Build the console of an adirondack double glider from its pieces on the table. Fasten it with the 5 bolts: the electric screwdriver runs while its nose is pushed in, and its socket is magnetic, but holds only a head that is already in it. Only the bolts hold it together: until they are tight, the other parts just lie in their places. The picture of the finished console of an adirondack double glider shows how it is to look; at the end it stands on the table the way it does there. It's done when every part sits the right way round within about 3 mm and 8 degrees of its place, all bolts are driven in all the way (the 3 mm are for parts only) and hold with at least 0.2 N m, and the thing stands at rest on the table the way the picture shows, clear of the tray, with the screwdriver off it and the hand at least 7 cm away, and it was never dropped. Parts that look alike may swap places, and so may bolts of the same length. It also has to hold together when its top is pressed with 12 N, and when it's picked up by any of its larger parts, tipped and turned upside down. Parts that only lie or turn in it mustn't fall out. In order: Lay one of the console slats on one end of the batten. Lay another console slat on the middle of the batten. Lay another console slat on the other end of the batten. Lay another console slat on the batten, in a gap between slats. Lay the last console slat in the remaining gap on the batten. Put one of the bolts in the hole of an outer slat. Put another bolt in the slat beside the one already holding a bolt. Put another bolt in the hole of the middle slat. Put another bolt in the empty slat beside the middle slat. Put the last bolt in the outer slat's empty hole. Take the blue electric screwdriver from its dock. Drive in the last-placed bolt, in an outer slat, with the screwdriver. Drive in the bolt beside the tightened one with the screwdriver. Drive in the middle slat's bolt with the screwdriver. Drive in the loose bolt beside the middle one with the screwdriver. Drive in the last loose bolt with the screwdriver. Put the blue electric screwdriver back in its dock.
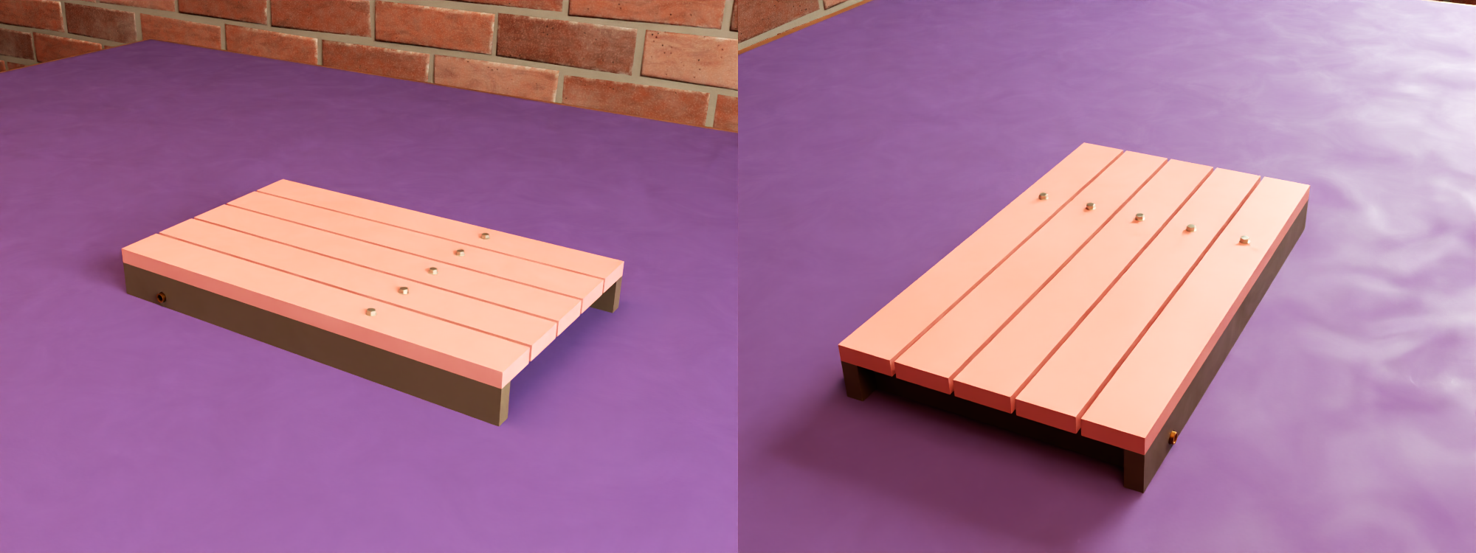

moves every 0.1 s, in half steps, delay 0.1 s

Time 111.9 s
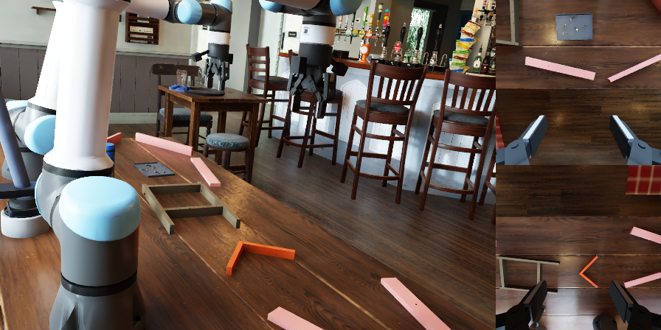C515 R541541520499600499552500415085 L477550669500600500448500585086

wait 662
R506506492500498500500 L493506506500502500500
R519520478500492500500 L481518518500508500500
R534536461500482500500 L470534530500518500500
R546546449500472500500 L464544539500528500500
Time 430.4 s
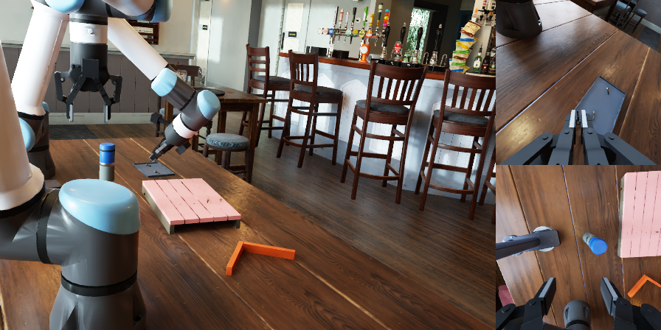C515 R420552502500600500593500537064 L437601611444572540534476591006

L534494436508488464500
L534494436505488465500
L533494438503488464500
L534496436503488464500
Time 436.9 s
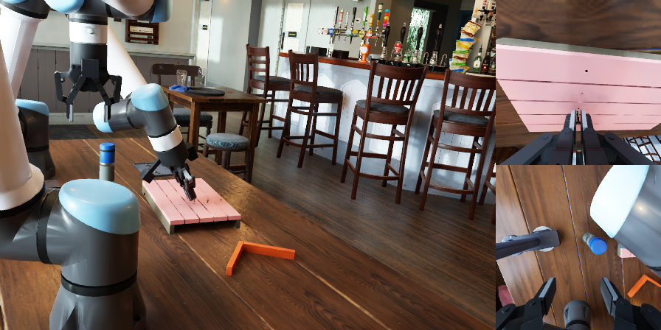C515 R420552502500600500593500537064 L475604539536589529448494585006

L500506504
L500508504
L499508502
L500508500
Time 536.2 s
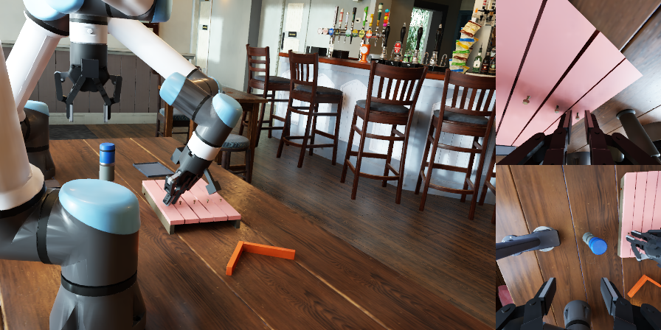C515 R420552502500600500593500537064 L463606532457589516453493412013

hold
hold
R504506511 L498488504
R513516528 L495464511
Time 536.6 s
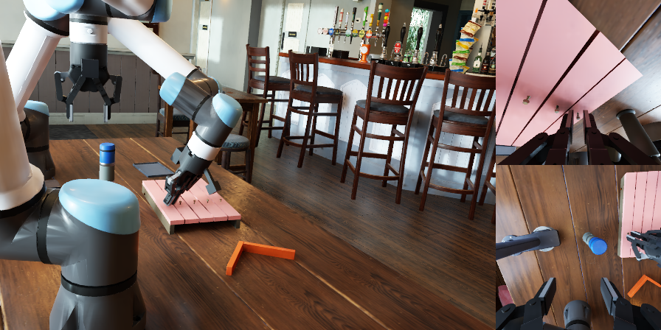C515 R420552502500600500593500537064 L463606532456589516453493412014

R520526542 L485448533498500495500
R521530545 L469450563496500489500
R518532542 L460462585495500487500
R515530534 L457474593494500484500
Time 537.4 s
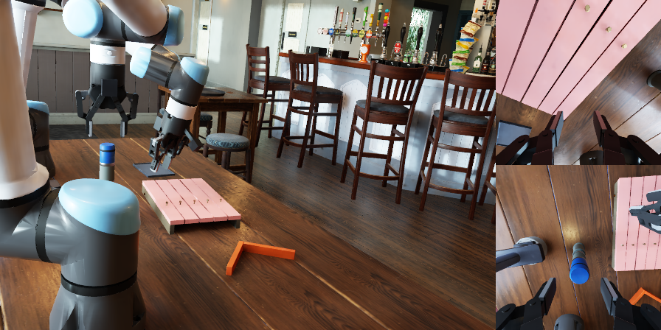C515 R426563515500600499593500537064 L449593563474596509452495413043

L457492597495500482500
L457492597495500482500
L461494594497500483500
L465496585496500485500
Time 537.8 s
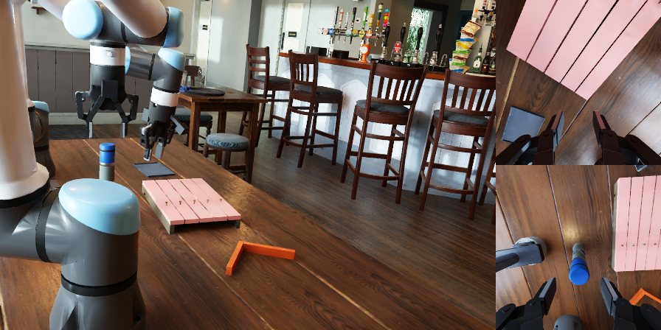C515 R426563515500600500593500537064 L440592585487599504451497413043

L466496577498500486500
L471496568499500488500
L476496557498500490500
L479498545499500493500
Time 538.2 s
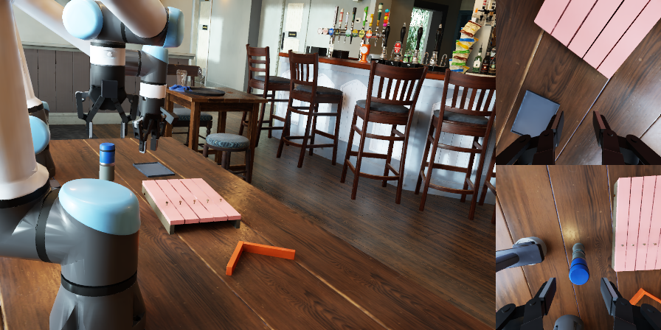C515 R426563515500600500593500537064 L433591601497600500451499413043

L485498533
L488500521
L494500513
hold
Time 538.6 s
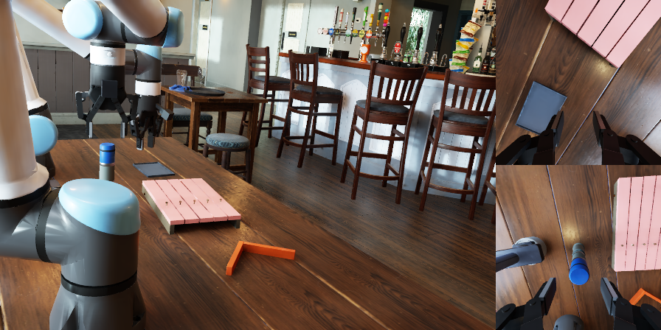C515 R426563515500600500593500537064 L430591607500600500451500413043

L500500500500500500500
hold
hold
hold
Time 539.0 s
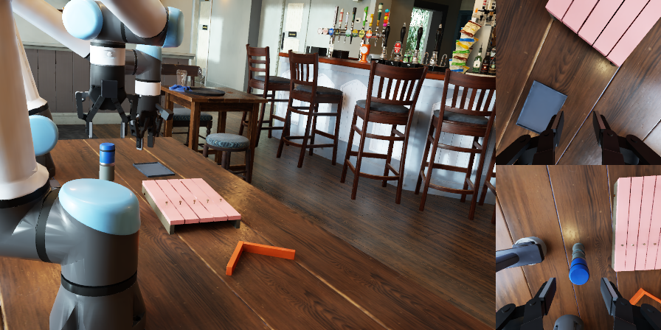C515 R426563515500600500593500537064 L430591607500600500451500413043

hold
hold
hold
hold
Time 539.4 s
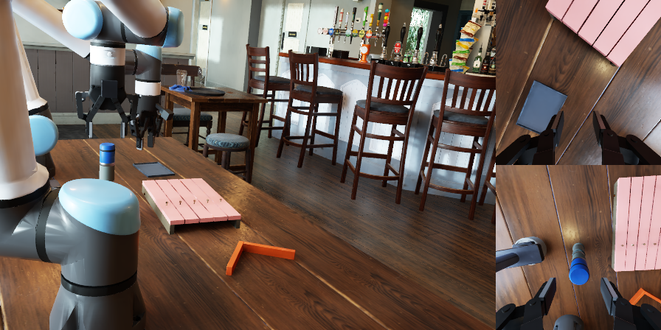C515 R426563515500600500593500537064 L430591607500600500451500413043

hold
hold
hold
hold
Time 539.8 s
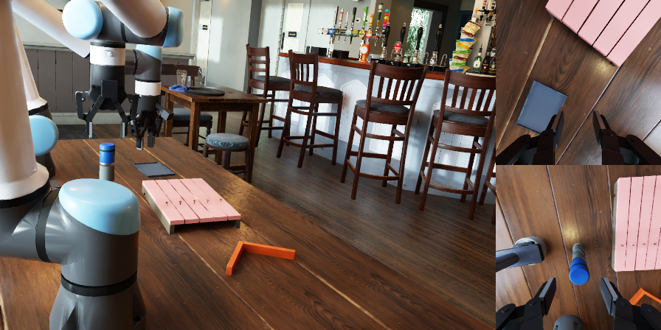C515 R426563515500600500593500537064 L430591607500600500451500413043

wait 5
R500504500
R501520503
R503538503
R501548503
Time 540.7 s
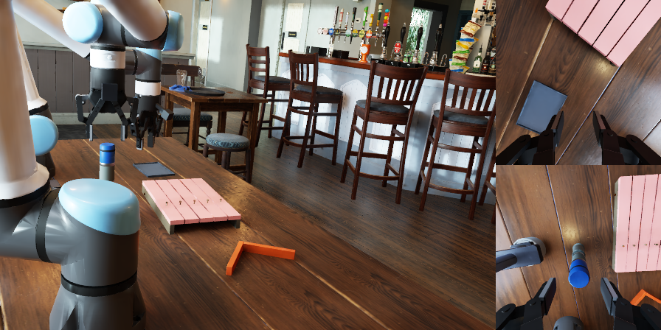C515 R427566515500600500593500537064 L430591607500600500451500413043

R500548500502500501500
R501544498
R501536498
R500526500
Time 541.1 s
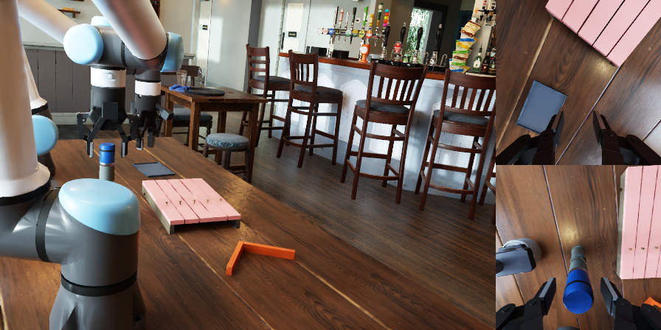C515 R427576515500600500593500537064 L430591607500600500451500413043

R502516501
R502508501
R500502500
hold
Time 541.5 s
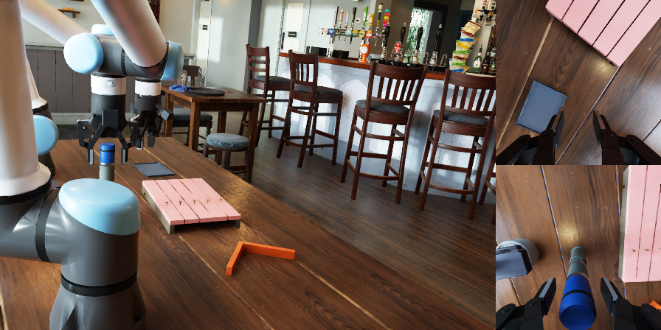C515 R427579515500600500593500537064 L430591607500600500451500413043

R500500500500500500460
R500500500500500500460
R500500500500500500460
R500500500500500500465
hold
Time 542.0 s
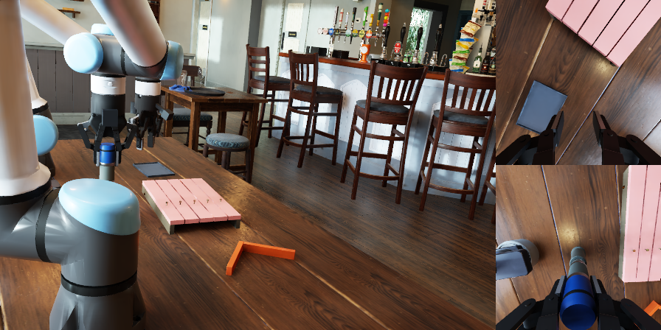C515 R427579515500600500593500537035 L430591607500600500451500413043

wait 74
R500496500
R500474500
R499446502
R500422500
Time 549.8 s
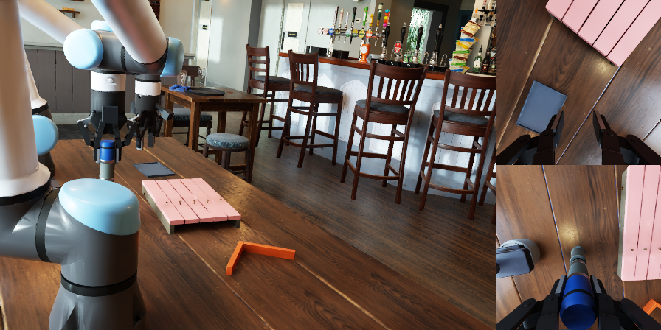C515 R427576515500600501593500537035 L430591607500600500451500413043

R504410500
R515406507
R532414517
R556450531
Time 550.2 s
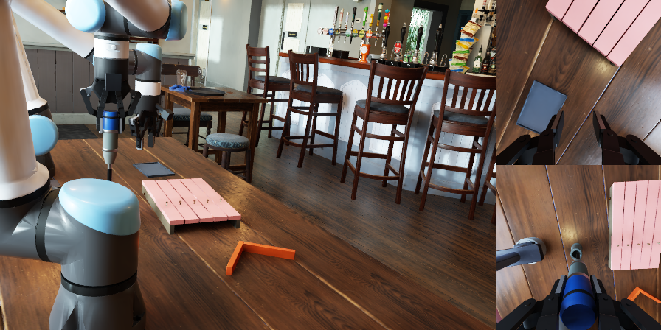C515 R429557516500600501593500537035 L430591607500600500451500413043

R576482544
R582508547498500499500
R582516547
R574520541
